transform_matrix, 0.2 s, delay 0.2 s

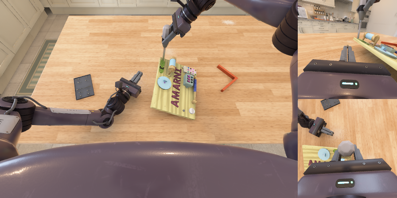R 657 -76 214, -1 59 -81, 100 0 -1, 34. L 558 47 79, 86 -50 1, -50 -86 0, 3. Base. Head 0 62. Camera 122 0 632, 46 0 -89, 0 -100 0
right matrix: 0.010 1.000 -0.006 0.657 0.807 -0.004 0.590 -0.076 0.590 -0.011 -0.807 0.214; gripper: 0.034
left matrix: -0.009 -0.503 0.864 0.558 0.001 -0.865 -0.503 0.047 1.000 -0.003 0.008 0.079; gripper: 0.003
base: 0.000 0.000 0.000
head: -0.001 1.082

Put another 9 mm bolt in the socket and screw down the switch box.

right matrix: 0.002 1.000 0.002 0.631 0.804 -0.003 0.595 -0.039 0.595 0.001 -0.804 0.248; gripper: 0.024
left matrix: -0.009 -0.503 0.864 0.558 0.000 -0.864 -0.503 0.047 1.000 -0.005 0.008 0.079; gripper: 0.005
head: 0.000 1.080
